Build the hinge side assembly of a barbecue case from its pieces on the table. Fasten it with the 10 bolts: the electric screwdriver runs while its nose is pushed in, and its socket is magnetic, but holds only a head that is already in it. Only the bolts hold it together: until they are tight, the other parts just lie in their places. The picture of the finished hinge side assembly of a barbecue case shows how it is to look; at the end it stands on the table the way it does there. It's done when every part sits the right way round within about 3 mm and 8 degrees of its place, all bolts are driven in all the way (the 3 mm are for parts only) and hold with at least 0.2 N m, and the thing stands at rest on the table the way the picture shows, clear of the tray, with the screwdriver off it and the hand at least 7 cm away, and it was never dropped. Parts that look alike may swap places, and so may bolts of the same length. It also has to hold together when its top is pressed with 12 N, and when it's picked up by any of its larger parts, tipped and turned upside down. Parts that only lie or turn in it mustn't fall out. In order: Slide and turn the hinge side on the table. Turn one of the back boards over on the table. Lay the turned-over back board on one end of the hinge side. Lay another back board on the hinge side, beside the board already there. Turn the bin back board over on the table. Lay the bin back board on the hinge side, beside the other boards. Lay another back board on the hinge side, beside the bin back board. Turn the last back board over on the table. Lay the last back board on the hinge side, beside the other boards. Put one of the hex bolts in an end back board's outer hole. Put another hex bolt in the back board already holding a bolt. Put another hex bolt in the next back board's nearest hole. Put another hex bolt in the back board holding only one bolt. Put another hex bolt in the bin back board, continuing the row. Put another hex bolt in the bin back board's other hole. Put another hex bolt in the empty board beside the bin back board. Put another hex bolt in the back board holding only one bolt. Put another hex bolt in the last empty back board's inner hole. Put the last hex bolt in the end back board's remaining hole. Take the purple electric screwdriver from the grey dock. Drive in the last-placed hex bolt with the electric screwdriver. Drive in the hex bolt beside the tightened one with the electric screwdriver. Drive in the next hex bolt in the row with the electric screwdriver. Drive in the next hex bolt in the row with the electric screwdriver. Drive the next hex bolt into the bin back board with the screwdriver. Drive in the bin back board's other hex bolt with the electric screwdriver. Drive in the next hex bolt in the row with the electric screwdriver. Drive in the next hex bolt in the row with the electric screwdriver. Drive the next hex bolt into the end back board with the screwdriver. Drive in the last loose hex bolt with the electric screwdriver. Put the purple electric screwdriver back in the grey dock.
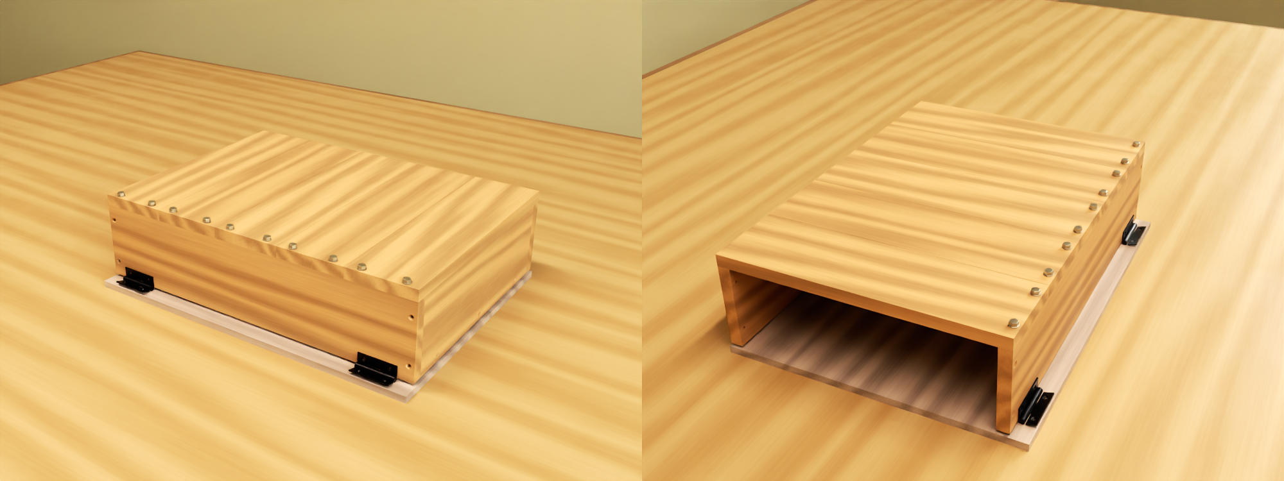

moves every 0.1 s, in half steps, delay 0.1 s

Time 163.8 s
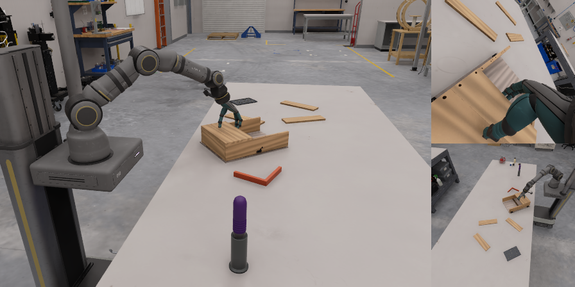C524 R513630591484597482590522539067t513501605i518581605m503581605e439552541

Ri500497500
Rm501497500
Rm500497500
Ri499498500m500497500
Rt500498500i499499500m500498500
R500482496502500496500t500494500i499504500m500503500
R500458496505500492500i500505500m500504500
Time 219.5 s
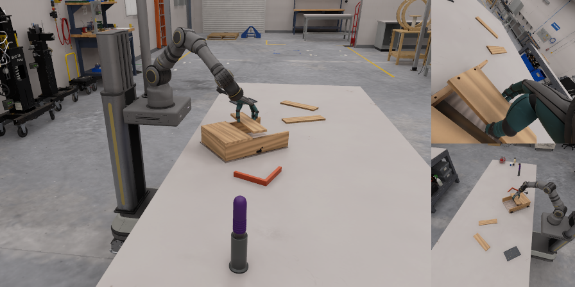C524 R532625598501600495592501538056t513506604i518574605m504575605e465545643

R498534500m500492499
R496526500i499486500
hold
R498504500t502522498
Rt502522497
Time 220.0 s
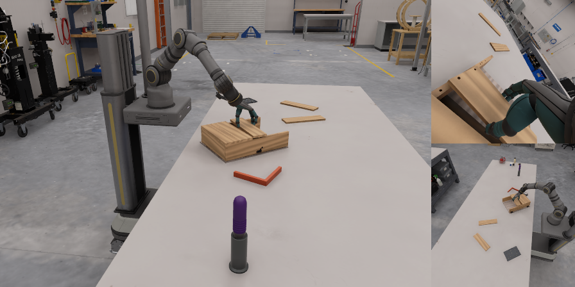C524 R532631598502600493592501539056t513506604i518575606m504575605e466546642

Rt502523497i500485499
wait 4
Rt501522497
hold
Ri499486500
hold
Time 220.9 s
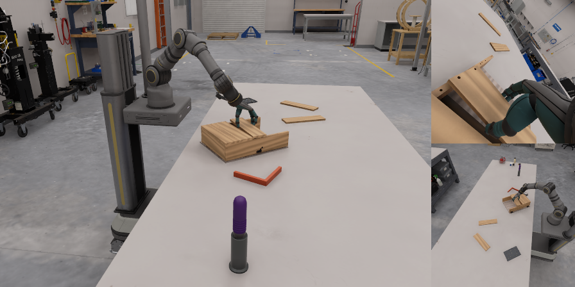C524 R532631598502600493592501539056t513506604i518575605m504575605e466546642

Rt501521498
hold
Rt501522497
Rt501523497i500485499
R498496498504500500500
R496494498506500500500
R496496500
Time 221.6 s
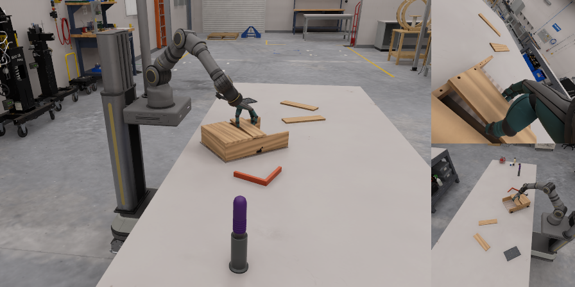C524 R531630598502600494592501539056t513506604i518575606m504575605e466546642

R498502502
Rt501522498
R500504498i499486500
hold
R500500496t501522497
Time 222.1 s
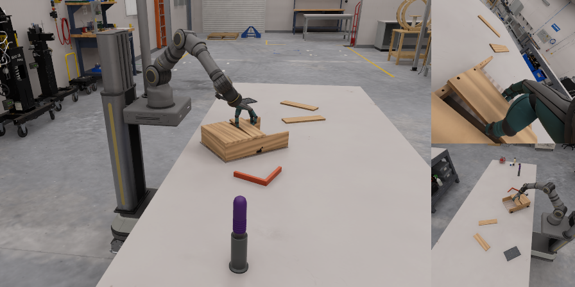C524 R531631598501600496592500539056t513506605i518575606m504575605e466546641

Rt501523497i500485499
R500500496
R502500496m500492499
Rt501517497i500488499
Rt500514498i499491499
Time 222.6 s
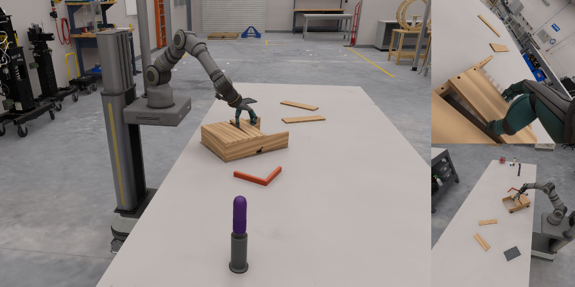C524 R531631598501600496592500539050t513510605i518572606m504573605e466547640

R500498500t499510499i499494500m500496500
R498498502t499507500i499496500m500497500
Rt499505500i500497500
Rt499504500m500498500
Rt500505500
Rt500508500i500496500m500497500
Rt501510499i500495500
Ri500494500m500496500
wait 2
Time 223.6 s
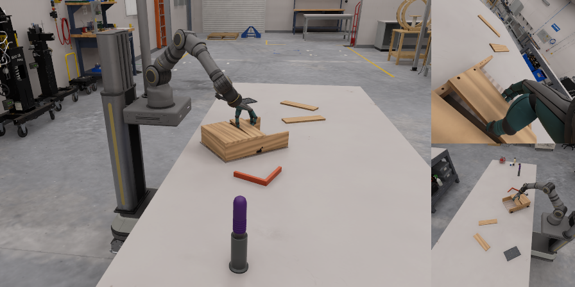C524 R531631598501600496592500539051t513509604i518572605m504573605e466546641

Rt500508500i500495500
Rt500507500m500497500
Ri500496500
hold
Rt500509499m500497499
Ri499495500
hold
Rt500508500
Rt501507500i500496500
R502500500
Rt500504500i500498500m500499500
Rt499500500i499500500m500501500
Rt500499500i500501500
Rt500499500i500502500m500502500
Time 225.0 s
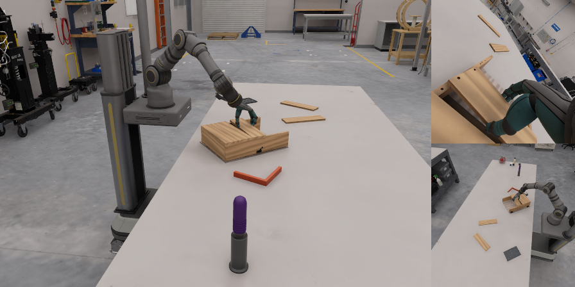C524 R531631598501600496592500539053t513508605i517573605m504573605e466547641

Rt500498500i500502500m500502500
Rt500497500i500503500m500503500
Rt500496500i500503500
Rt500496500i500501500
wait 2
R500500500t500498500
hold
R500498502496500502500t500496499i500501500m500501500
R500496504491500509500
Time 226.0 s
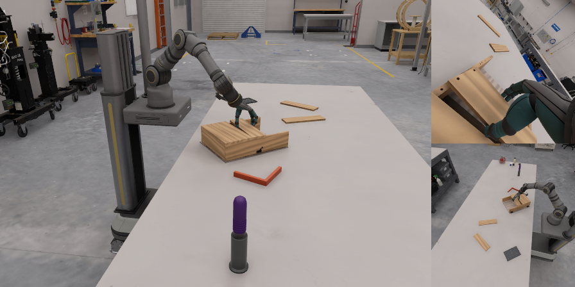C524 R531631598501600496592500539061t513503605i517577605m504577605e466547641

R502494506487500517500
R501492508485500521500t500496500i500501500m500501500
R501492508483498521500
R499494508485498517500t500500501
R500496506489500513500t500502500
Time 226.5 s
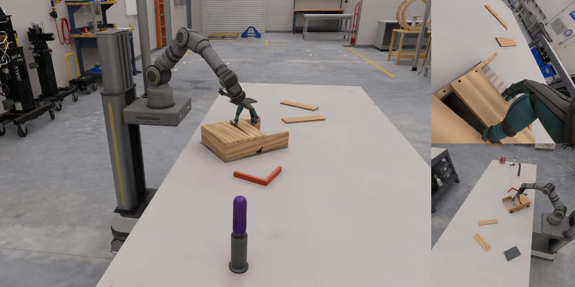C524 R531630599489598485591516539067t513498604i517578605m504578605e468545645

hold
hold
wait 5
R498500498
R496500498
R492500497
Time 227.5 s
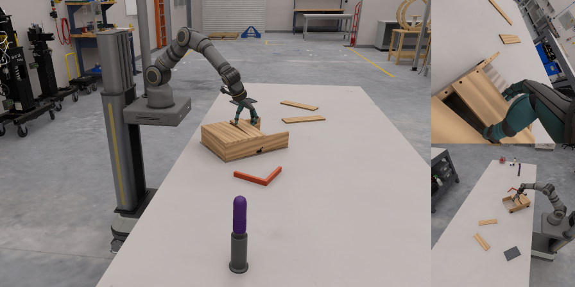C524 R531629599484597482590522538065t513500604i517578605m504578605e469545648

R490500497
R488500497
R490498497
R490498499
R490500499
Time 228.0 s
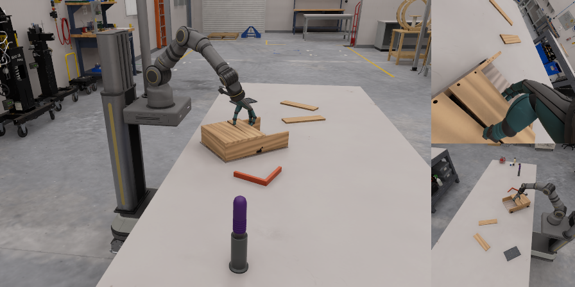C524 R529629599484597482590522538065t513500604i517578605m504579605e468544648

R490500497
R492500495
R492498495
R494498496
R498494498m500498500
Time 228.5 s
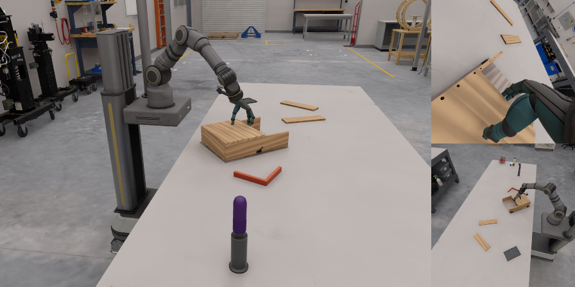C524 R527629599484597482590522538067t513500604i518580605m504580605e467543648

R500500500i500498500
R500500500i500497500
Rm500497500
Rm500496500
Ri500497500
Ri500497501m500496501
hold
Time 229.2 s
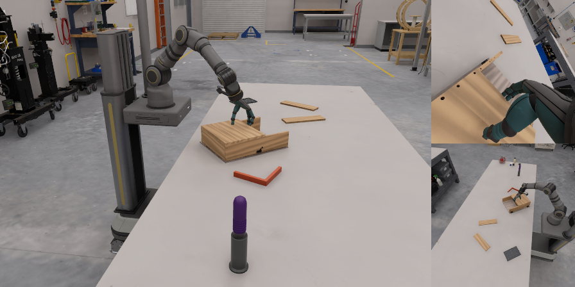C524 R527629599484597482590522538066t513500604i518579605m504579605e467543648

R496492498t500497500i500500501m499499501
R496472496502500496500t500495500i500503500m499502500
R498452494505500492500t500495500i501504500m499503500
R505448492509500483500m500503500
R509458493514500475500i500502500
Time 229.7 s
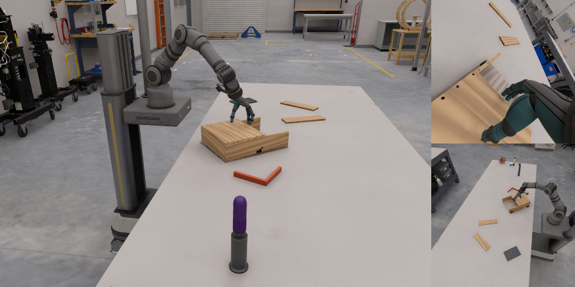C524 R527625598486598483590519538072t513496604i518582605m503581606e466542648

R509470493514500475500
R506478494511500479500
R504488496507500486500
R502494498m500500499
R502498500502500498500
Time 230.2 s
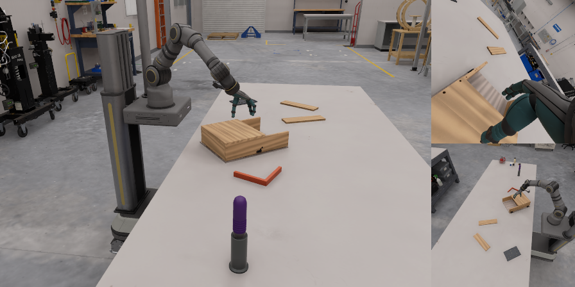C524 R528618597503600491592501539076t513495604i518584605m503583606e461540645

hold
R500500500
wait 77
Rm500497500
Rt500498500i498502499m500482496
Rt500496500i496504499m501461481
Rt500495499i496505498m502460466
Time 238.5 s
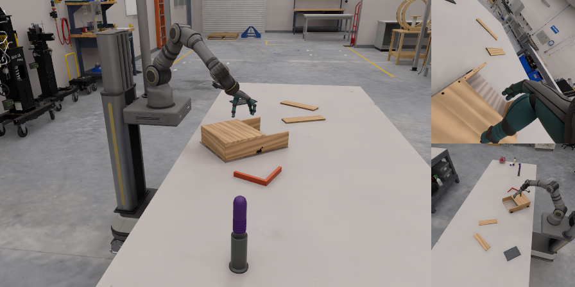C524 R529618597503600492592500539074t513494604i517584605m503578604e461540645

Ri497503499m502473463
Rm501489476
hold
Rm500499496
hold
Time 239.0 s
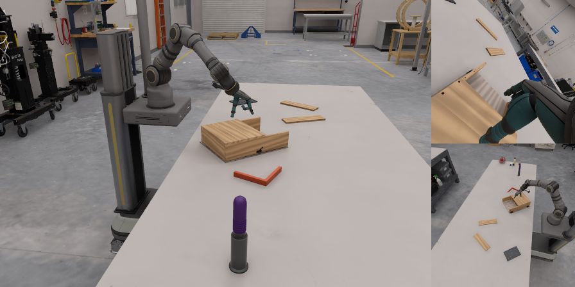C524 R529618597503600492592500539059t513490603i513587605m505537565e461540645

hold
R506500506502504500500t500506502i500498501
R513498519502512500500t500511503i500492502m500500499
R524496534504524502500t500517503i500486503m500500497
R531494546506532502500t500518502i500484502
R537492552508538503500m500500497
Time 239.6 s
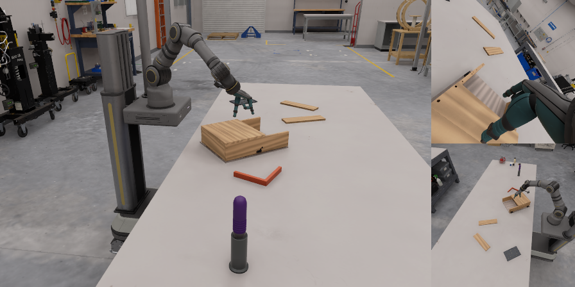C524 R531618600503600493594500533047t513499606i513579607m505537561e461539647

R539492555508542503500t500506500i500495501m500500497
R540492557508542501500t500486498i499514498m500500503
R540492557510542499500
R542496557512540497500
R542498557512540495500
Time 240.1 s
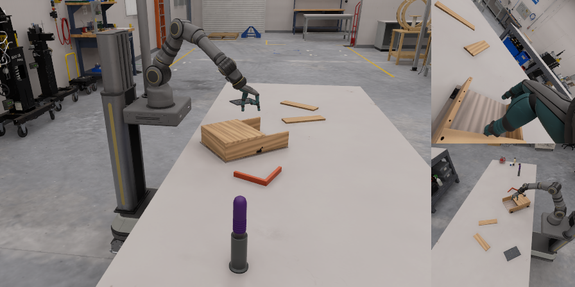C524 R540616612500600499600500502044t513501606i513579607m505536561e461536656

R540500557512540493500
R538500557511540489500
R538500557511540489500
R538500557513540489500
R540500557513540491500
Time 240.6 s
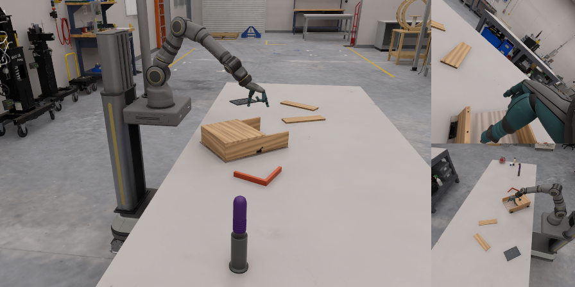C524 R549616626508599508595495470052t513495605i512583606m505537562e461534663

R538500557513540491500
R538500557513540491500
R538500559513540489500
R538502559513540489500
R540500557511540489500
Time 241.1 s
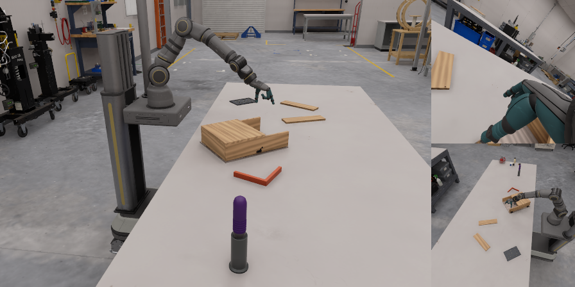C524 R559616638518597514581493442052t513495605i512583606m505537562e465537676

R540502557511542489500
R538508559513542489500e525570608
R538522559513540489500
R538538559513540489500
R539556555511540489500
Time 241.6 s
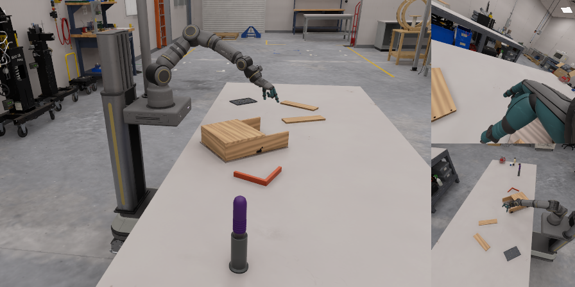C524 R568618651531594515558494419052t513495605i512583606m505537562e471549698

R537566554511538491500
R533568550511536491500
R529562544511532491500
R524554538509528493500
R520544529508522495500
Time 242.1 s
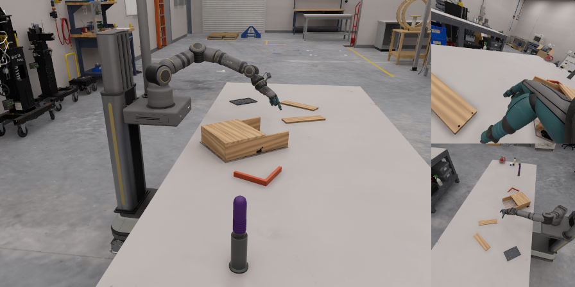C524 R577631663542590512532498405052t513495605i512583606m505537562e476572712

R515530521506516496500
R509516509
hold
hold
hold
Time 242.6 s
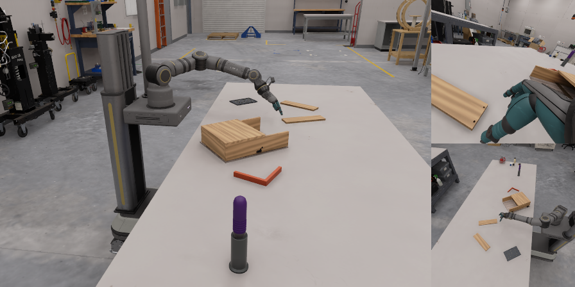C524 R580637668546588510521501402052t513495605i512583606m505537562e478581713

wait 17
Rt500498500i500502500
R512506503
R526516506500498498500
R540528509
R546534509500498500500
R542538509500498500500
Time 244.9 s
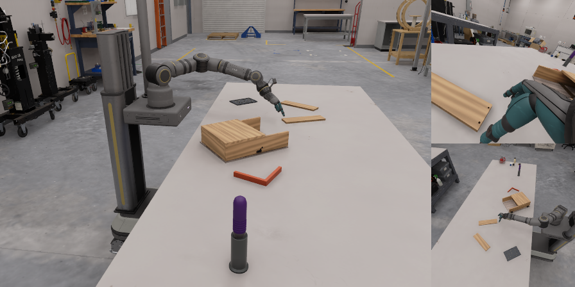C524 R584640669546588511522501402054t513493604i512583606m505537562e480585711

R536538506
R522536503
R512532501
R502522498
R500510498500498500500
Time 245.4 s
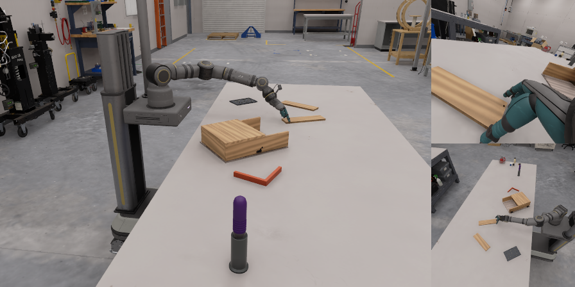C524 R591649670546588511522500403054t513493604i512584606m505537562e485593703

hold
hold
hold
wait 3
R500502498
R500504498
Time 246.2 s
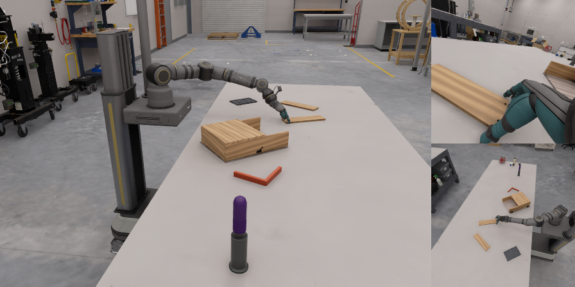C524 R591650670546588511523500403054t513493604i512584605m505537562e485593703

R500506498
R500506498
R500506498
R500506498
R500508500
R500498500i501502499
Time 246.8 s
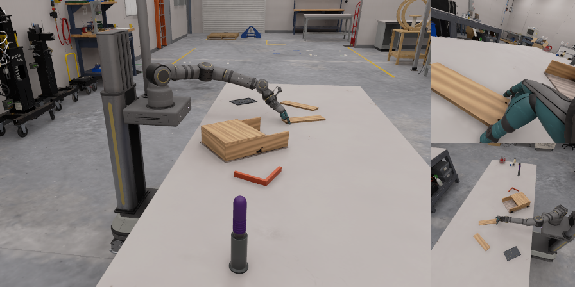C524 R591651670546588511523500403055t513493604i513584605m505537562e485594703

R500498500i500503499
Rt499500500i500503499
hold
Ri500503499
Ri500502500
Ri500501500
Rt500504500i500496500
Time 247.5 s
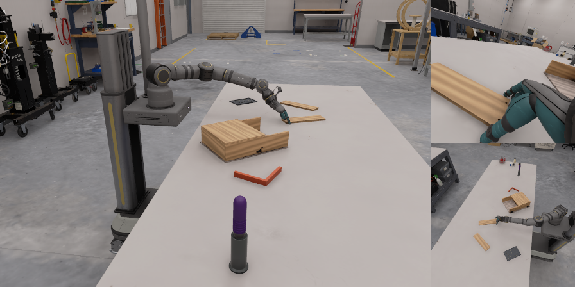C524 R591651670546588511523500403055t513493604i513585605m505537562e485594703

R498500498t500509500i500490500
Rt500512500i500488500
R498500496t499512500
Rt499502500i500501500
Rt499507500i500496500m500500499
